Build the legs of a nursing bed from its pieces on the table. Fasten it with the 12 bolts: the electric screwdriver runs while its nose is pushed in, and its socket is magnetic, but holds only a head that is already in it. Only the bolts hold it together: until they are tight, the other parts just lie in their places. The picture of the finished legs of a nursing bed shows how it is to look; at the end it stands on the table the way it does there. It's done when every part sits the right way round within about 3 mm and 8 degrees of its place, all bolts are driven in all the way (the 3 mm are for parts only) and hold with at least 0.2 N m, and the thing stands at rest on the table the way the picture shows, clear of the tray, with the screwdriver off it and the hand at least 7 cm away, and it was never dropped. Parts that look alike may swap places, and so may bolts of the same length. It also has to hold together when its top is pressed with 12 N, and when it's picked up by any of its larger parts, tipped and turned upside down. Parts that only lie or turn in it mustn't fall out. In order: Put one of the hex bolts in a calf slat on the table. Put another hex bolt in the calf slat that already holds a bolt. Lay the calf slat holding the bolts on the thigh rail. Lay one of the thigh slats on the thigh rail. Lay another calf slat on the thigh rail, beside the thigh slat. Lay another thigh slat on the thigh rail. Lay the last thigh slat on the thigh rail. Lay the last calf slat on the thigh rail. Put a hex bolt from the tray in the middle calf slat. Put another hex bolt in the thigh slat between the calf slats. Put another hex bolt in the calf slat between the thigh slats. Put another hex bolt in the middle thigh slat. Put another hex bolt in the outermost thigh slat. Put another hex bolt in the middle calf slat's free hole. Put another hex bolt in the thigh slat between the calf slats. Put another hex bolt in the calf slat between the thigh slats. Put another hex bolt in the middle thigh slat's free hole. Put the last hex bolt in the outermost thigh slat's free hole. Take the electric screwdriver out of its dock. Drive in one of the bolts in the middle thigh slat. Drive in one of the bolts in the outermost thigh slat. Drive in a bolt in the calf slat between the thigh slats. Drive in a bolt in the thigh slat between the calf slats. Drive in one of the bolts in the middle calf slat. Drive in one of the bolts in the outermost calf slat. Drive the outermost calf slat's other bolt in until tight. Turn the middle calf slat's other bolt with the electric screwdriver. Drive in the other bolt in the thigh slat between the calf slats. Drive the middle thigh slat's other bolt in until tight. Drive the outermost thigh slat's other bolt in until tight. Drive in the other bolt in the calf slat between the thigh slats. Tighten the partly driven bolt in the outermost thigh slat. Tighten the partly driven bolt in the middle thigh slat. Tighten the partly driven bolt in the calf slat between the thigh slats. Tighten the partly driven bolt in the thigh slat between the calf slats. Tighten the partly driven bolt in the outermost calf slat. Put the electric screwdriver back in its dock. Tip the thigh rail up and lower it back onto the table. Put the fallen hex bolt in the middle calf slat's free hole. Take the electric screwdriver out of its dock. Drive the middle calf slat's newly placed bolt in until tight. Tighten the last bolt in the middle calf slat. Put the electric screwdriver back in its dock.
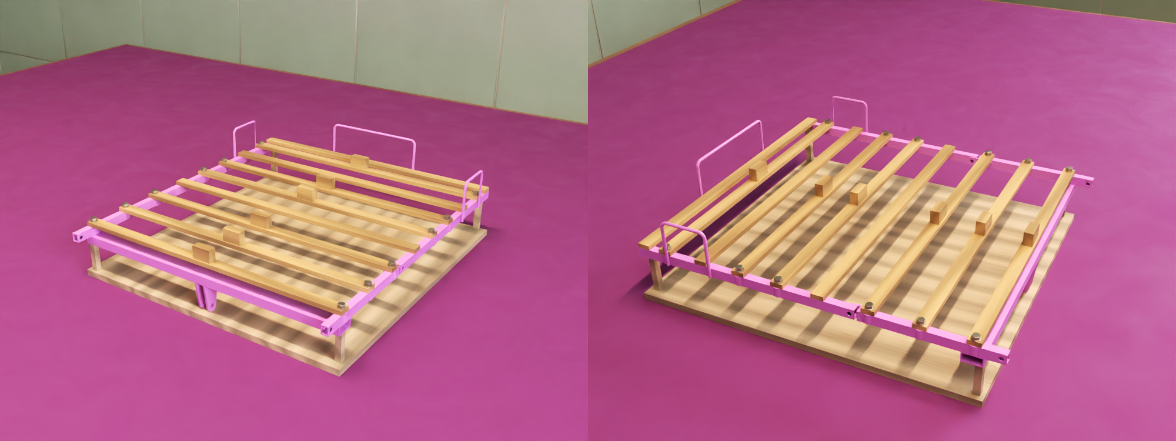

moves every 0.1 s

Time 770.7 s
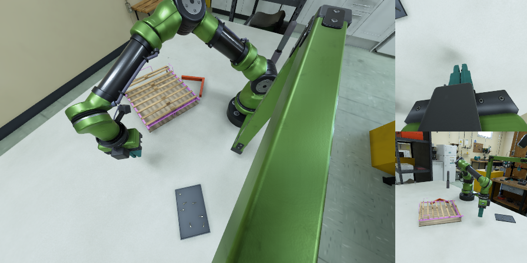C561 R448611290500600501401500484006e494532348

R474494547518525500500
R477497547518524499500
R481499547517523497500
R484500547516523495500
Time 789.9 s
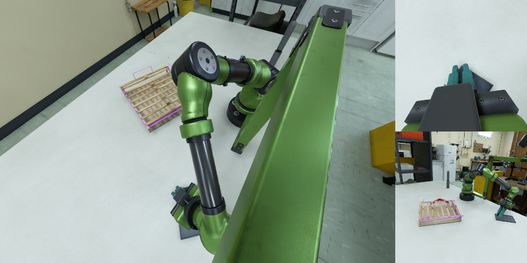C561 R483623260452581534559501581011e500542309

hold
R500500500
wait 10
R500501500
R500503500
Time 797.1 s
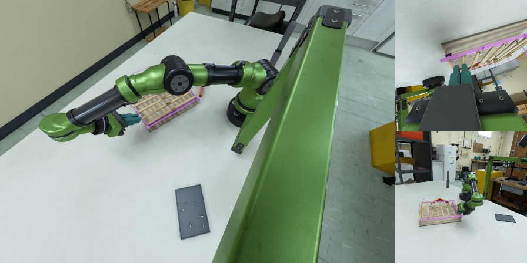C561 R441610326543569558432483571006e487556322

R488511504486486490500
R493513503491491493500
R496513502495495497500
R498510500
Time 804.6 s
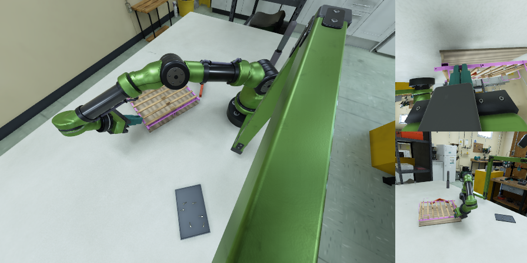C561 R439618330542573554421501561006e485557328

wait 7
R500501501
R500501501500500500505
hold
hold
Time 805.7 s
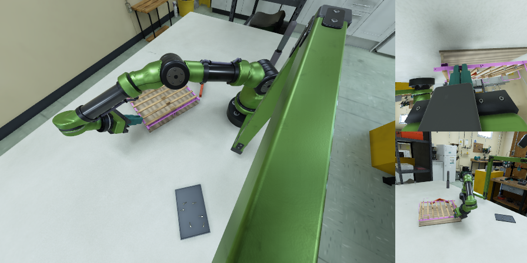C561 R439618331542573554421501561006e485557329

hold
hold
hold
hold
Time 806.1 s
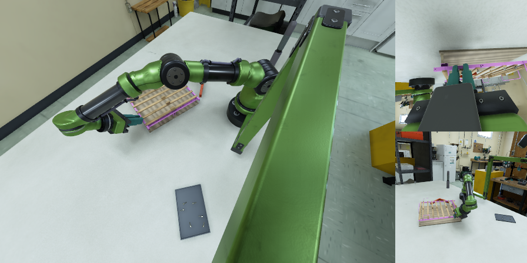C561 R439618330542573554421501561011e485557329

hold
hold
hold
hold
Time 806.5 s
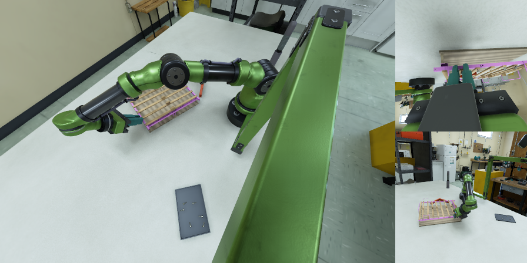C561 R439618330542573554421501561011e485557329

hold
hold
hold
hold
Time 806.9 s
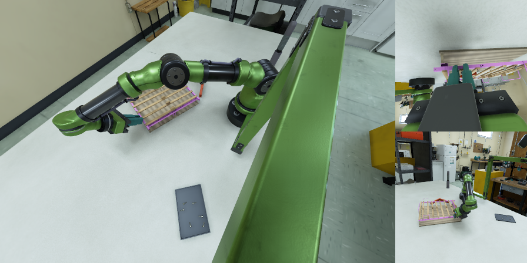C561 R439618330542573554421501561011e485557329

hold
hold
hold
hold
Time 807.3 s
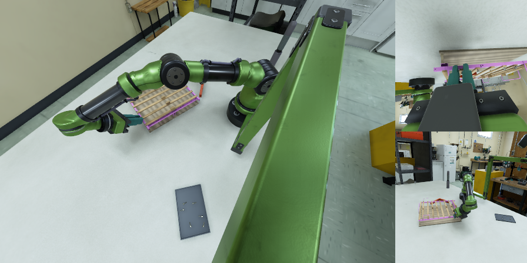C561 R439618330542573554421501561011e485557329

hold
hold
hold
hold
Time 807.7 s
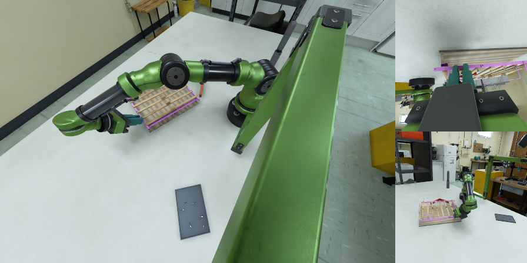C561 R439618330542573554421501561011e485557329

hold
hold
hold
hold
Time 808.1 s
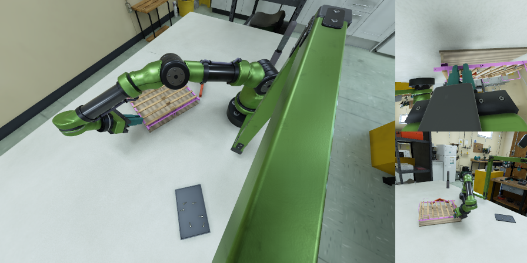C561 R439618330542573554421501561011e485557329

hold
hold
hold
hold
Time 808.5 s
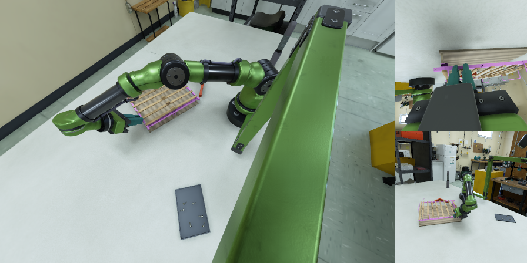C561 R439618330542573554421501561011e485557329

hold
hold
hold
hold
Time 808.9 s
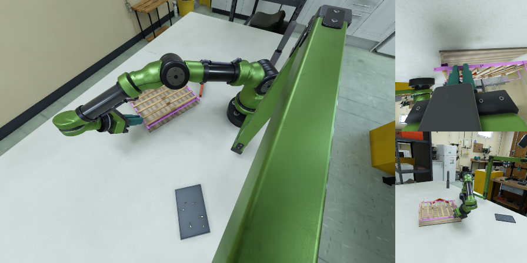C561 R439618330542573554421501561011e485557329

hold
hold
hold
hold
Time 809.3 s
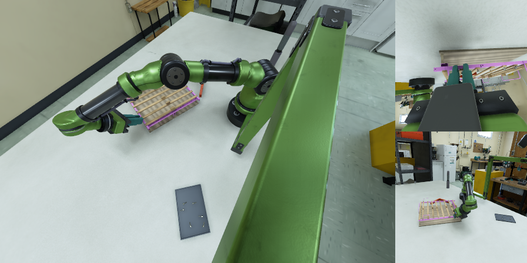C561 R439618330542573554421501561011e485557329

hold
hold
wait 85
R500498499499500500500
R500495498498499500500
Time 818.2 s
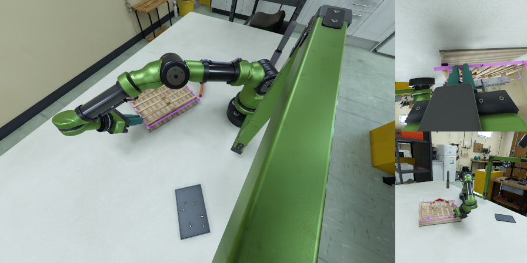C561 R439617330542573553421502561011e485557329

R500492492496496501503
R500491482492491501500
R500491471487486500500
R500492460482482500500
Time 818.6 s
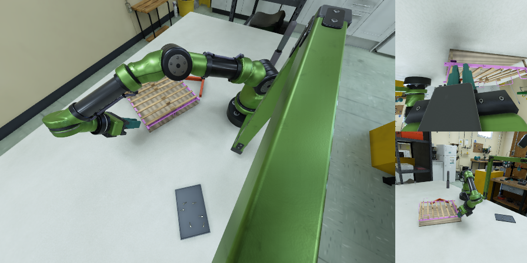C561 R439614321534581548412509547014e486551329

R502494453479482501503
R505497451479485502495
R507499450480488502500
R509499448480490503500
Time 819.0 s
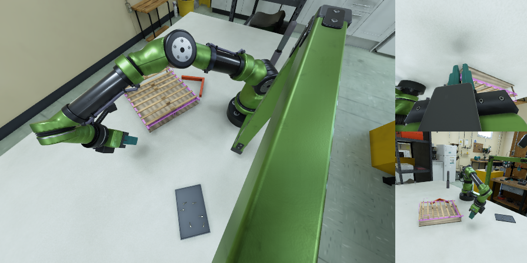C561 R442612300523593528404517523008e489545330

R510498446479492503500e500495508
R511499446479494503500
R512500447480496502500
R514500446480499502500
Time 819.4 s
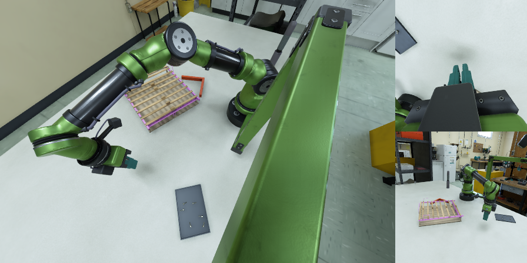C561 R446612280518598505402518510008e489543333

R515500445480501503500
R517500445479502503500
R518500446479503502500
R518500448480505502500e494510506
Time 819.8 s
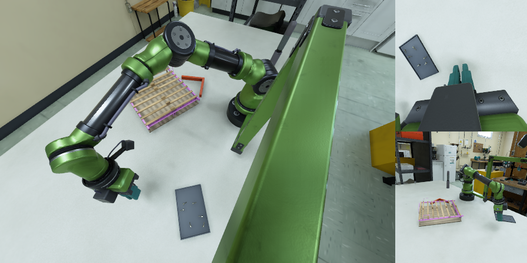C561 R454612254514595472402516507008e488544334

R517500449481507501500
R518500447480510501500
R519500447480512501500
R518500451481513500500
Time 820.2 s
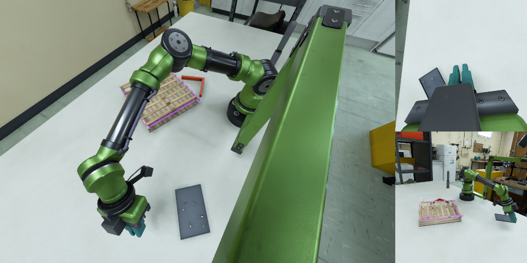C561 R461611235507585448403517515008e486548335

R515500459483514500500
R510501471487514500500
R508501478489513500500
R507501480490512500500
